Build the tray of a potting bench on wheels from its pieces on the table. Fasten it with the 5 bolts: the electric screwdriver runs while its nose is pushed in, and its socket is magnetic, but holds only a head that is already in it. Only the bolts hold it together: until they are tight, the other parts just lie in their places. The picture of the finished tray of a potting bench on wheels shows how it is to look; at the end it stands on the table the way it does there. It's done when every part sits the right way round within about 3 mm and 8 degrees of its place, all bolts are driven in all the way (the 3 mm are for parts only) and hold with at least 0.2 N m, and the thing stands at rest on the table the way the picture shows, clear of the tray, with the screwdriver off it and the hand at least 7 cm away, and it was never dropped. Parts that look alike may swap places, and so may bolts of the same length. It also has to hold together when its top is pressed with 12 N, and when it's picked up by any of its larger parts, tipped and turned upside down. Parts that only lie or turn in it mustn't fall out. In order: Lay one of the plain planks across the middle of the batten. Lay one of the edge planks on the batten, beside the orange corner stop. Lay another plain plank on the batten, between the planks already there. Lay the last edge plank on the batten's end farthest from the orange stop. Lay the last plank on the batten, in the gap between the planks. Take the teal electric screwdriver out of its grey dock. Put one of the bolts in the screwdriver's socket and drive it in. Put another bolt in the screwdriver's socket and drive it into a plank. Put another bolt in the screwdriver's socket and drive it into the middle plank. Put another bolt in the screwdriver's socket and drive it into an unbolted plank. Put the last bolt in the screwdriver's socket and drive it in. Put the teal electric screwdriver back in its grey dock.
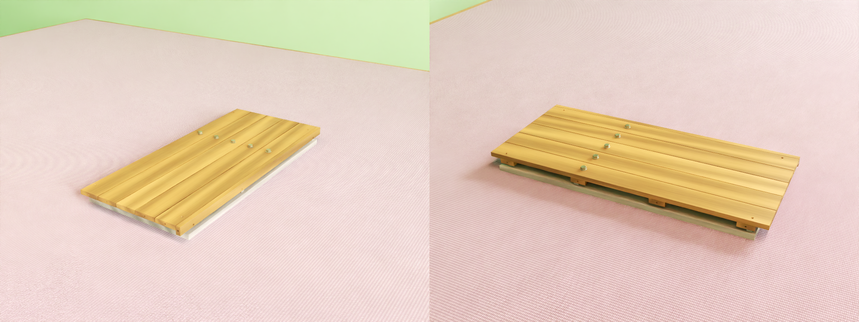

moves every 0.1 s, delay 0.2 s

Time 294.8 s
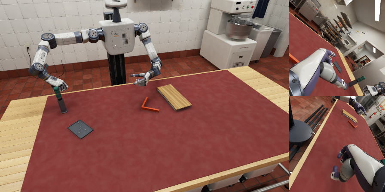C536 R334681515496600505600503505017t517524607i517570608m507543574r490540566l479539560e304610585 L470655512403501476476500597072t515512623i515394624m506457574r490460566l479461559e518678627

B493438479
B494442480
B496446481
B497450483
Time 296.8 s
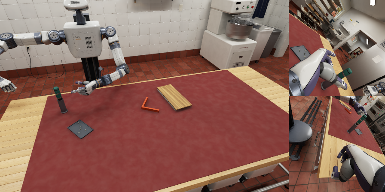C536 R246681513497600505599503488017t517524607i517570608m507543574r490540566l479539560e228610586 L380655488400501492492500600072t515512623i515394624m506457574r490460566l479461559e446678593

hold
hold
hold
hold
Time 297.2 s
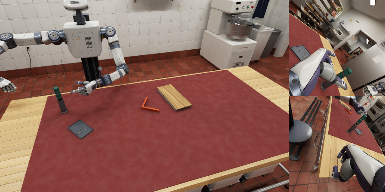C536 R246681513497600505599503488017t517524607i517570608m507543574r490540566l479539560e228610586 L380655488400501492492500600072t515512623i515394624m506457574r490460566l479461559e446678593

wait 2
L495503497
L489506495500499500500
L481508494
L475507495
L472504496500499500500
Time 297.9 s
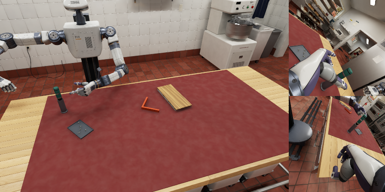C536 R246681513497600505599503488017t517524607i517570608m507543574r490540566l479539560e228610586 L377656487400501491491501600072t515512623i515394624m506457574r490460566l479461559e444678593

L471501497
L475500498
L479500499
L488500500
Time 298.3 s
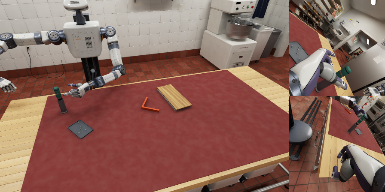C536 R246681513497600505599504488017t517524607i517570608m507543574r490540566l479539560e228610586 L366657486400500491491501600072t515512623i515394624m506457574r490460566l479461559e438679591

hold
hold
L500500500
hold
Lt501499500
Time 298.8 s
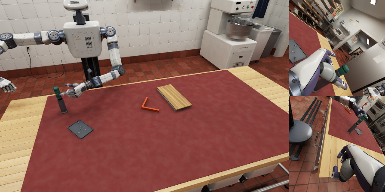C536 R246681513497600505599503488017t517524607i517570608m507543574r490540566l479539560e228610586 L362657486400501490490501600072t515512623i515394624m506457574r490460566l479461559e435679590

Lt518488503i502505501m499499504r500500501
Lt546461497i505516498m499496513r499498509l499499504
Lt557431479i506522488m498480527r498487525l496495513
Lt535412459i505521481m499466530r497471534l492484526
Lt506428459i503511484r498467528l492477525
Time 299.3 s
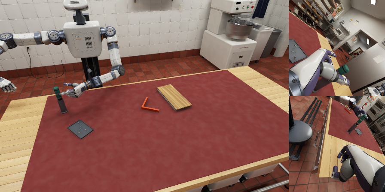C536 R246681513497600505599503488017t517524607i517570608m507543574r490540566l479539560e228610586 L362657486400501490490501600056t536500626i518402625m506456579r490460569l479461560e435679589

Lt489458474i502500492m500482509r499478513l493479517
Lt492486491m500489503r499488504l494487506
Lt494495498r500494501l497493502
Lt497498499l498496501
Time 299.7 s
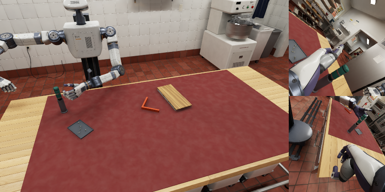C536 R246681513497600505599503488017t517524607i517570608m507543574r490540566l479539560e228610586 L362657486400501490490501600000t570409582i523422606m505423609r487428604l470440589e435679589

hold
hold
hold
hold
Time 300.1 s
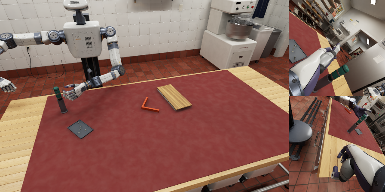C536 R246681513497600505599503488017t517524607i517570608m507543574r490540566l479539560e228610586 L362657486400501490490501600000t564404580i523419605m504416611r487422605l468432591e435679589

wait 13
L498500500
L486500497
L471499493
L461499492
L460499494501500500500e483492487
L464501498e491491488
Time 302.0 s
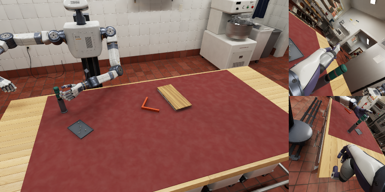C536 R246681513497600505599504488017t517524607i517570608m507543574r490540566l479539560e228610586 L355657484400500491491501600000t564404580i523419605m504416611r487422605l468432591e432678588

L469501500e497491489
L476503504e499494493
L483500506
L489500508e501501501
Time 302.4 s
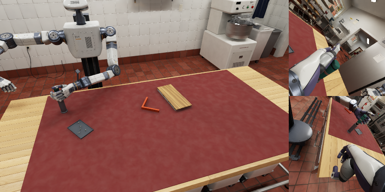C536 R246681513497600505599503488017t517524607i517570608m507543574r490540566l479539560e228610586 L343657483400500491491500600000t564404580i523419605m504416611r487422605l468432591e427675583

L493499508
L497500505
L499500502
hold
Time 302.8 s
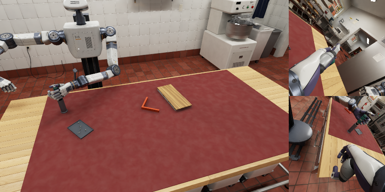C536 R246681513497600505599503488017t517524607i517570608m507543574r490540566l479539560e228611586 L337657487400501490490500600000t564404580i523419605m504416611r487422605l468432591e427675582

hold
Li499513493m500514493r500513493l502510494
Lr500514492l502510493
Li499512492m500514492r500513492l502510493
Li500510491m500511490r501510490l500497502
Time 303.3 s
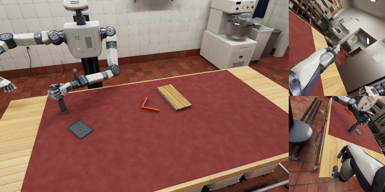C536 R246681513497600505599503488017t517524607i517570608m507543574r490540566l479539560e228611587 L337657487400501490490500600000t564404580i523422604m504419609r487425604l468434590e427675583

Li500509491m500510490r501509490l499496503
Li500508490m501509489r500508489
Li500506490m501507489r500506489
Li500506490m500506489r500502498
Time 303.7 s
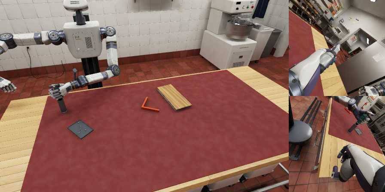C536 R246681513497600505599503488017t517524607i517570608m507543574r490540566l479539560e228611587 L337657487400500491491500600000t564404580i522439592m504437596r488442590l470438588e427675583

Li500506489m500507488r501499502
Li500499502m500507488r500498503
Li500500499m500500499r500501499l501503498
L502501500500499500500i500500499m500500499r500501498
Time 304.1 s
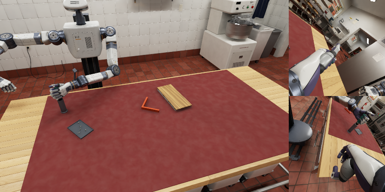C536 R246681513497600505599503488017t517524607i517570608m507543574r490540566l479539560e228611587 L337657487400500491491500600000t564404580i522446581m505446583r488446586l469437588e427675583

Li500501498m500501498
Li500501498m500501498r500501498l500503498
Li500501497m500501497r500502497l500503498
Ll500503498
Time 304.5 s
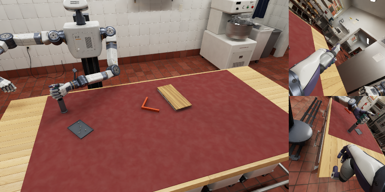C536 R246681513497600505599503488017t517524607i517570608m507543574r490540566l479539560e228611587 L336657487400500490490500600000t564404580i522446582m505448583r488446585l470439587e426675583

L502500501m500501497l500502498
L502497500i500501497r500501498
L502492500m500501497e503496497
L501483500r500501498e505493494
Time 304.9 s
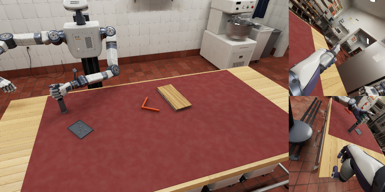C536 R246681513497600506599503488017t517524607i517570608m507543574r490540566l479539560e228611587 L336657487400500490490500600000t564404580i522447581m505448582r488448584l470442585e426675583

L501475501i500501497m500501497r500501498
L499467500r500501498l500501499e500492492
L499461500500500499500m500501497r500501498e504487487
L499456499i500501497r500501498e507481483
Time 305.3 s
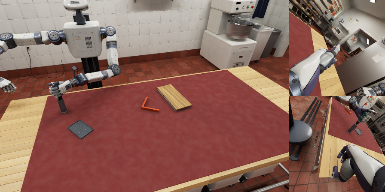C536 R246681513497600505599503488017t517524607i517570608m507543574r490540566l479539560e228610586 L337652487400500490490500600000t564405580i522448581m505450582r488449583l470443584e428674581

L499455499m500501497e506480483
L499456499r500501498l501501499e506478482
L499460499i500501497m500501497
L499470499r500501498
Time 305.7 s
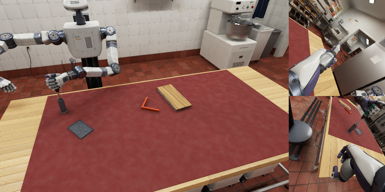C536 R246681513497600506599503488017t517524607i517570608m507543574r490540566l479539560e228610586 L336638486401501490490500599000t564405580i522449580m505450581r488450582l470443583e429668576

L499477498m500501497l500501499e502486491
L500487499i500501497r500501498
Lm500501497
Lr500501498l500501499
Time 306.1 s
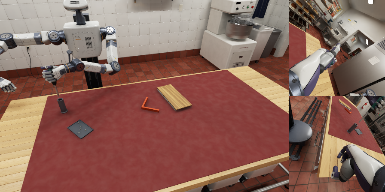C536 R246681513497600505599503488017t517524607i517570608m507543574r490540566l479539560e228610587 L336624486401501490490500599000t565405580i522450580m505452580r488451581l470444582e430662571

Li500501497m500501497
Lm500501496r500501498
Ll500501499
Li500501496r500501498
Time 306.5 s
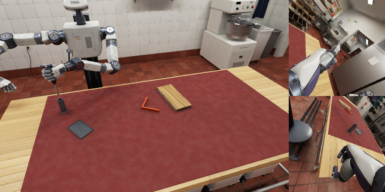C536 R246681513497600505599503488017t517524607i517570608m507543574r490540566l479539560e228610586 L336622486401501490490500599000t565405579i522451580m505453580r488452581l470445582e430660570

hold
Lr500501497l500501499
hold
hold
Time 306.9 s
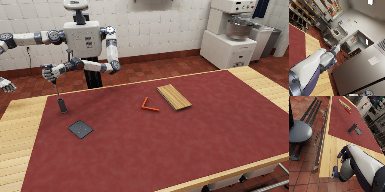C536 R246681513497600505599503488017t517524607i517570608m507543574r490540566l479539560e228610586 L336622486401500490490500599000t565405579i522452579m505454579r488453580l470446581e430660570

Lm500500496r500501497
Ll500501499
hold
Lm500500496
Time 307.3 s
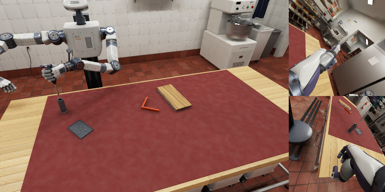C536 R246681513497600505599503488017t517524607i517570608m507543574r490540566l479539560e228610586 L336622486401500490490500599000t565405579i522452579m505454579r488454579l470446581e430660570

hold
Lr500501497
Lm500500496
Li500500496
hold
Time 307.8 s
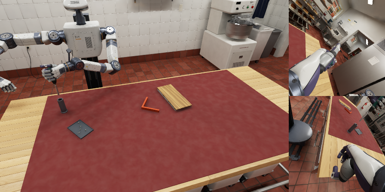C536 R246681513497600505599503488017t517524607i517570608m507543574r490540566l479539560e228610586 L336622486401500490490500599000t565405579i522452579m505454579r488455579l470447581e430660570

Lm500500496
Li500500496
hold
Lm500500496
hold
Li501500496
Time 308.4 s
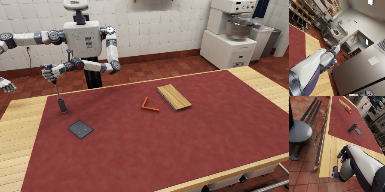C536 R246681513497600505599503488017t517524607i517570608m507543574r490540566l479539560e228610586 L336622486401500490490500599000t565405579i522453578m505455578r488455579l470447581e430660570

Lr500501497
hold
hold
Li500500496m500500496l500501499
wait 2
Li500500496
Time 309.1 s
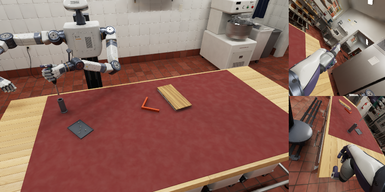C536 R246681513497600505599503488017t517524607i517570608m507543574r490540566l479539560e228610586 L336622486401500490490500599000t565405579i522453578m505455578r488456578l470447581e430660570

R500497500
R500492500
R499485500
R499479500
R500474500
